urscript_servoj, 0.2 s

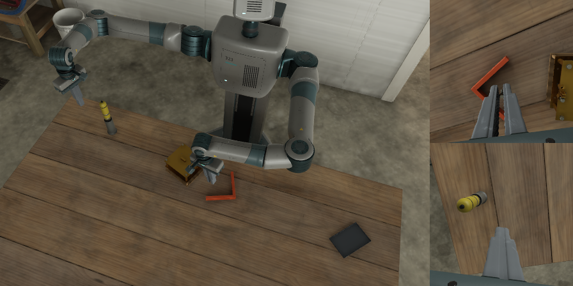R joints 105 88 -89 101 -86 106 -59, 442 -624 275, 0 0 -100, 95 -30 0, 0. L joints 90 13 -95 100 90 -93 -107, 540 7 137, -3 14 -99, -24 -96 -13, 8. Torso joints 673. Base. Camera 1236 222 1468, -54 -16 -82, -32 95 2
servoj([1.8411, 1.5337, -1.5537, 1.7632, -1.5056, 1.8478, -1.0296]) # right
rq_move(255) # right
servoj([1.5656, 0.2320, -1.6555, 1.7490, 1.5727, -1.6264, -1.8652]) # left
rq_move(239) # left
set_torso([0.673])
set_base([0.000, 0.000, 0.0000])

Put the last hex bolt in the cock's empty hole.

servoj([1.8413, 1.5338, -1.5536, 1.7630, -1.5045, 1.8476, -1.0298]) # right
rq_move(254) # right
servoj([1.5229, 0.0561, -1.6082, 1.4501, 1.7932, -1.7431, -2.0334]) # left
rq_move(255) # left
set_base([0.000, 0.000, -0.0002])
